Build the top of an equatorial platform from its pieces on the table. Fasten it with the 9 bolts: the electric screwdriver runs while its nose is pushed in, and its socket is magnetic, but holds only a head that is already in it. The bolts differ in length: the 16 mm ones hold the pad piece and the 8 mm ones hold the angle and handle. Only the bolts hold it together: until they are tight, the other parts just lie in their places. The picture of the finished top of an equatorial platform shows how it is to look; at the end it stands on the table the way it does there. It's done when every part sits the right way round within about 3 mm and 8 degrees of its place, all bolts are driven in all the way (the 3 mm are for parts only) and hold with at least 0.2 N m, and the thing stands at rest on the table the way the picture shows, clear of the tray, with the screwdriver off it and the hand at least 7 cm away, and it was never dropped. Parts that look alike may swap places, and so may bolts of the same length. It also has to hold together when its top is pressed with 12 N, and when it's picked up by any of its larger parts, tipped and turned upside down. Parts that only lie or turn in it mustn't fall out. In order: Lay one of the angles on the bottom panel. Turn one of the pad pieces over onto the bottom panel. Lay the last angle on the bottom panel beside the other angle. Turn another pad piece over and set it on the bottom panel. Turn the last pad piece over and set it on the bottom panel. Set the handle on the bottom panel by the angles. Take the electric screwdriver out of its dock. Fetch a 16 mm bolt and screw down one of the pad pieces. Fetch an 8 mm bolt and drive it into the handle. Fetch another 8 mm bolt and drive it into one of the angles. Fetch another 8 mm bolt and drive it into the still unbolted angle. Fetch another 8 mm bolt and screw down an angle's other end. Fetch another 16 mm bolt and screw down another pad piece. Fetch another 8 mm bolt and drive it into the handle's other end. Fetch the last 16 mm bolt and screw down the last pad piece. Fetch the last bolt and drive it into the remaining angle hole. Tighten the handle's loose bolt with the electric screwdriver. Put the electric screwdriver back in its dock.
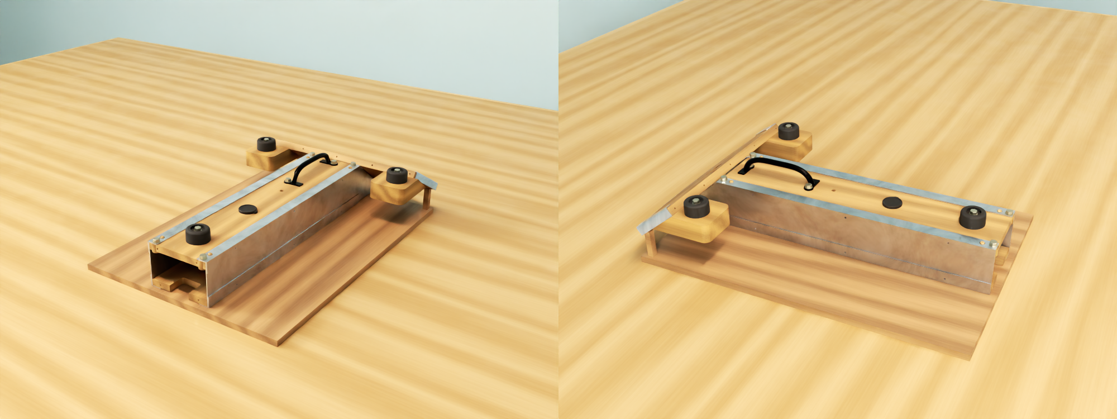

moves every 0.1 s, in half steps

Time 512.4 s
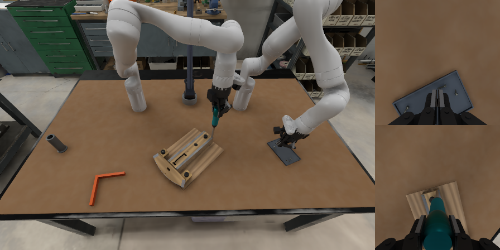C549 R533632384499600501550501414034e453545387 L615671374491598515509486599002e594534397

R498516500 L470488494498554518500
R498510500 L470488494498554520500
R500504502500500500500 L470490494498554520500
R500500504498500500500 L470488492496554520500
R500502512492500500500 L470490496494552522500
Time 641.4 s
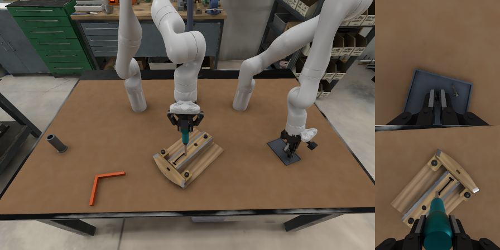C549 R498630357500600497400500501034e460526426 L627684359516595474421496439006e621536404

R500498500502500502500
hold
hold
hold
hold
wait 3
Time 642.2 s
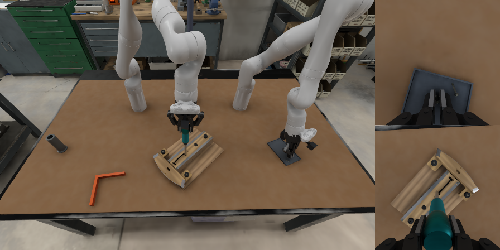C549 R498630357500600497400500501034e460526425 L627684359516595474421496439006e622536404

L500500500500500500505
R502498500
L500496500
R502498498 L500482498500498498500
R502498498 L500468496500494498500e424470505
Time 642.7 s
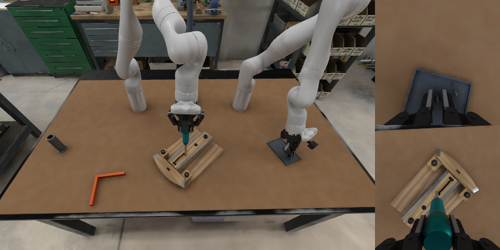C549 R499630357499600498400500501034e461527425 L627682359517595474422497438011e619535405

L496470494500490500500
L496480492500490500500
L496486490500490500500
L500486488498488498503
L498488492500488498503e488496504
